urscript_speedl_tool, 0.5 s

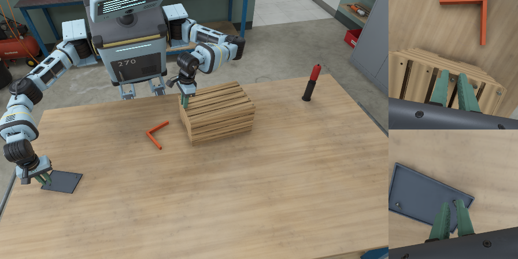R -662 888 566, 0 100 1, -88 1 -47, 12. L -80 755 877, -15 99 -7, -38 1 92, 16. Base. Camera 931, -3 73 69, 100 4 0

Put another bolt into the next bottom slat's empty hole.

speedl(in_tool([0.000, 0.004, -0.012, 0.00, 0.00, -0.52]), a=5) # right
rq_move(227) # right
speedl(in_tool([0.016, 0.000, -0.089, 0.00, 0.00, 0.00]), a=5) # left
rq_move(218) # left
set_base([0.000, 0.000, 0.000])
